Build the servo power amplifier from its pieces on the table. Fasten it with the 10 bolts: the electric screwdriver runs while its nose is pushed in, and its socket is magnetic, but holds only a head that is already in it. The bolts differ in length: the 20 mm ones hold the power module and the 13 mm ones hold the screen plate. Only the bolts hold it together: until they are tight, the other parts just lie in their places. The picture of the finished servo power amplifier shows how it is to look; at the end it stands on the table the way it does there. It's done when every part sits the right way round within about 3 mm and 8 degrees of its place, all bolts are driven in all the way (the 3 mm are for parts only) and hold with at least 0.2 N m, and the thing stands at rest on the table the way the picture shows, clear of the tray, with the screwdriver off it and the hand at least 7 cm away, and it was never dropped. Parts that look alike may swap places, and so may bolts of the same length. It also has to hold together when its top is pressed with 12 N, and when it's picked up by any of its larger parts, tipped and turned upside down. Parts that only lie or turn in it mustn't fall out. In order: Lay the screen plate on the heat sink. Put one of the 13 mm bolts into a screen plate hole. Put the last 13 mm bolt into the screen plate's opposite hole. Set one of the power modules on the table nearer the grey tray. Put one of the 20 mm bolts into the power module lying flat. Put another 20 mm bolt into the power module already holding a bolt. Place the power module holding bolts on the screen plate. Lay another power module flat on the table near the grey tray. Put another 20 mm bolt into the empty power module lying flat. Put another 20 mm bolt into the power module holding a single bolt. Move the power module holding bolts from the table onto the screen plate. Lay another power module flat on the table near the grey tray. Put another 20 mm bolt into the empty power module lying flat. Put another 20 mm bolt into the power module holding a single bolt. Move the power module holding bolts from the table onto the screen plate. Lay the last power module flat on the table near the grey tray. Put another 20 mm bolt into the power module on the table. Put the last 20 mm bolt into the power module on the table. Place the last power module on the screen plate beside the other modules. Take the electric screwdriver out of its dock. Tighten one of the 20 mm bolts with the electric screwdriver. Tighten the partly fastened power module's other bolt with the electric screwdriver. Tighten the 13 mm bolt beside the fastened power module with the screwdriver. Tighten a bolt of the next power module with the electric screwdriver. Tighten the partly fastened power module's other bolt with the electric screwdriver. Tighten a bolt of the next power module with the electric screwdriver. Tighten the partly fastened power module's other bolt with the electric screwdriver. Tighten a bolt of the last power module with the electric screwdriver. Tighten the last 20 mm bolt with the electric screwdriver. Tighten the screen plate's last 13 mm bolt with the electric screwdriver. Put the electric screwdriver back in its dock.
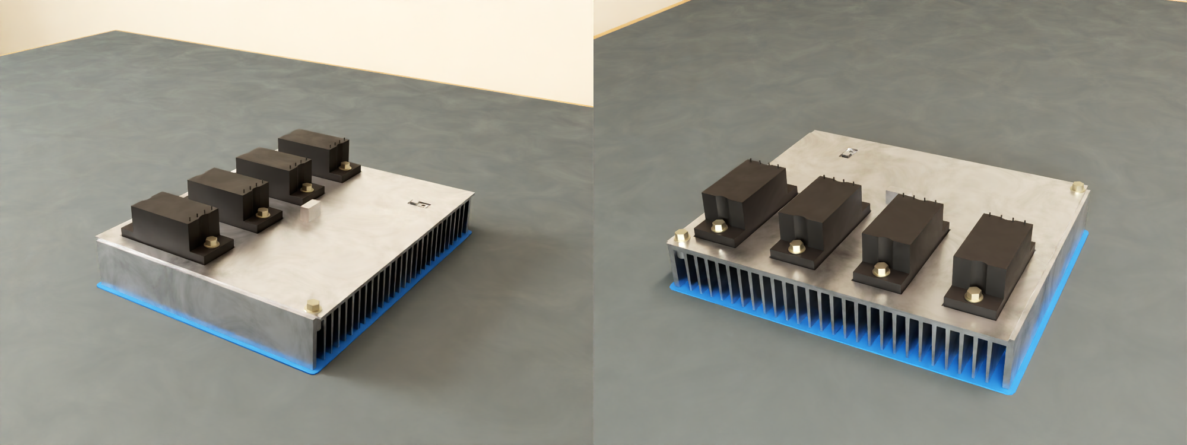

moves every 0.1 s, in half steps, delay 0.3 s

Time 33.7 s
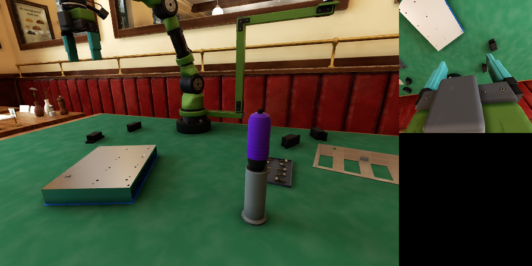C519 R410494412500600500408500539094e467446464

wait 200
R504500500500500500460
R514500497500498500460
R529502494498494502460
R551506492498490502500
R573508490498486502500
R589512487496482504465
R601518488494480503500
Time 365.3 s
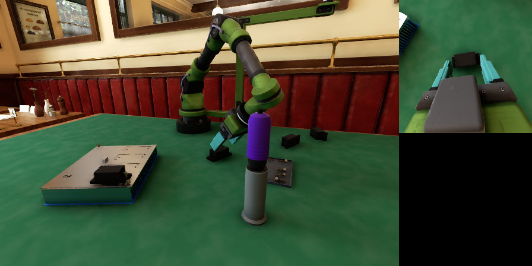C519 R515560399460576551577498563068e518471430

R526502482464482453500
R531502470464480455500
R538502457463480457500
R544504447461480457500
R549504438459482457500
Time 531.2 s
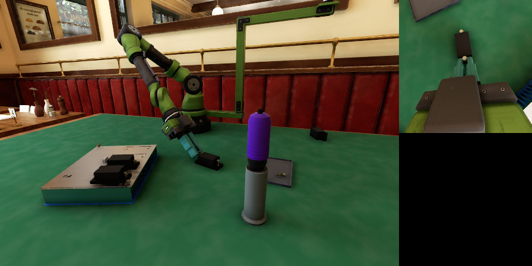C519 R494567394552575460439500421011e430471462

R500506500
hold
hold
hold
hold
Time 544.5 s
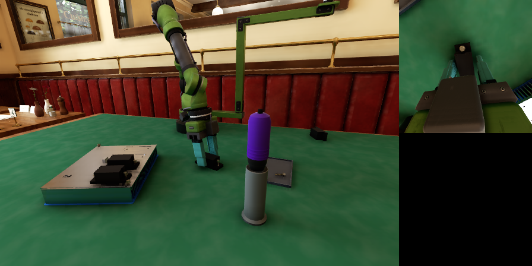C519 R503571388513598489438500422050e470457440

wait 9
R500500500500502500460
R500500500500502500460
R500500500500500500460
hold
hold
R500500500500500500462
hold
hold
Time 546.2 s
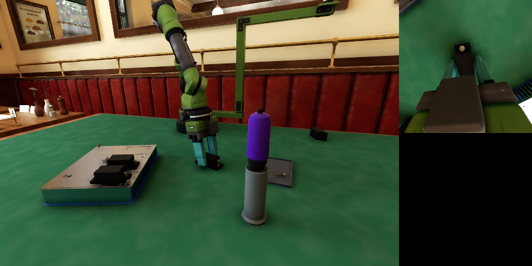C519 R503571388513598489437500422038e470456440

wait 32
R500496500
R502490502
R502480502
R498472502502502500500
R494466502502506500500
R490462499502512500500
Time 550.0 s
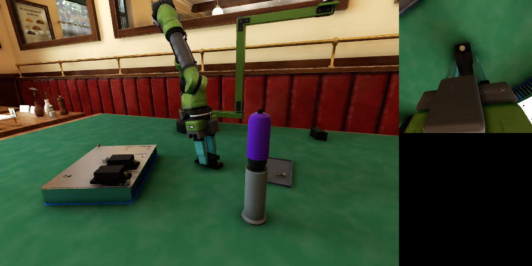C519 R503570388513598489437499422033e470456441

R480462498502526500500
R470466498504540500500
R460472497506552502500
R454476494506560502500
R452480492504564502500
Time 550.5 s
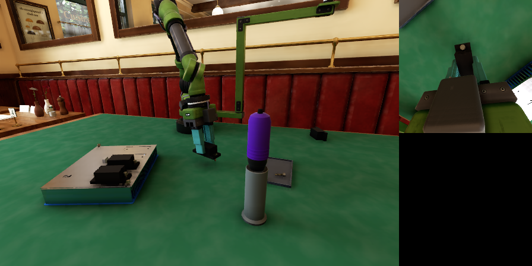C519 R500560388512599489429500430033e471452448

R450482492504564500500
R450484494504564500500
R450488496504564502500
R452490496502564504500
R450490496502564504500
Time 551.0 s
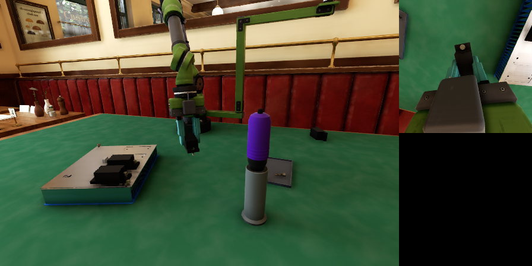C519 R488554386504599489402502478033e474449453

R446490496502564502500
R446490494500564502500
R446492496500564502500
R448494496500564504500
R448496496498564504500
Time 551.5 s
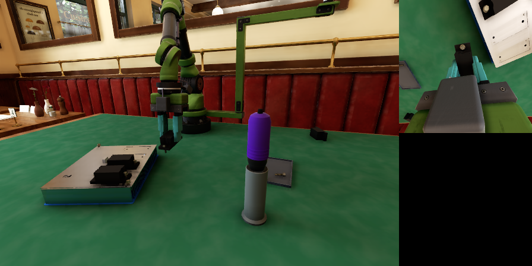C519 R474551385496600491408499539033e476448453

R446496498498564504500
R446498500498564504500
R446502500498562506500e489508487
R448506500498558506500
R454512498498550504500
